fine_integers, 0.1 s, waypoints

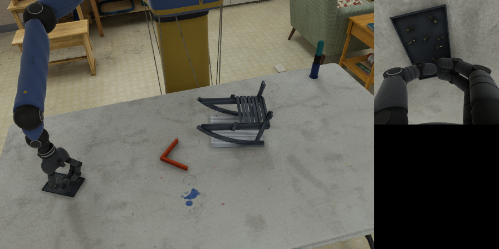R 817 -677 20, 0 14 -99, -73 68 9, 1, tips 0 -11 156, 15 12 158, -15 12 158. Base. Camera 1747 -314 1038, -74 11 -66, 21 98 -7
81702,-67666,2023,-12198,28316,1942,63,0,-1121,15590,1517,1173,15791,-1517,1210,15802,0,0,0

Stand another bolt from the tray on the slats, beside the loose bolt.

81761,-67566,2003,-12099,28335,2017,266,0,-1479,15890,1517,1334,15992,-1517,1281,16003,27,-66,2
